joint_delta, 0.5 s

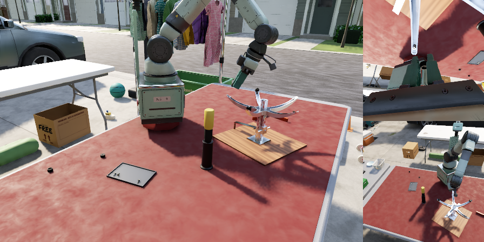R joints 5 35 -38 109 18 68 145, 299 -234 257, -36 21 -91, -31 -95 -10, 18. Camera -134 -1239 548, 18 90 -40, 98 -19 1

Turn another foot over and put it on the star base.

R426514496541491448572496
